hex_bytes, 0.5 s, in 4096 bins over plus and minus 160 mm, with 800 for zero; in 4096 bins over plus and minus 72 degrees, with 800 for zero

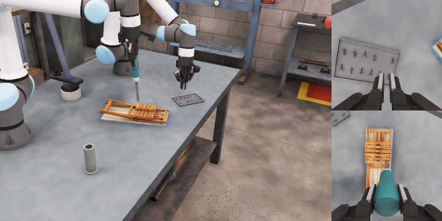R -117 471 1209, 7 100 0, -8 1 -100, 34. L 114 672 1411, -2 99 -17, -78 -12 -62, 8. Camera 772, 2 51 86, 100 -3 0

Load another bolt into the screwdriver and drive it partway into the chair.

77C84EA4A7F77B57ABFFF6FE78FA5A87F8658DAE4F
